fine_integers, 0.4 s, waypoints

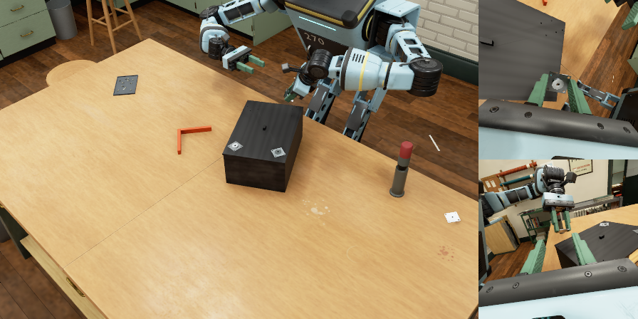R 434 -67 251, 0 100 0, 100 0 0, 48. L 442 102 212, -2 -59 -80, -87 -38 30, 36. Base. Camera 1552 1035 1210, -50 -55 -67, -70 71 -6
43433,-6651,25053,-12136,-12119,-12118,4792,44173,10239,21188,21984,-13018,4104,3591,0,0,0

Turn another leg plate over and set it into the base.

43437,-6661,25050,-12102,-12075,-12142,4792,44358,10944,20096,22157,-19309,2233,2663,-2,1,0
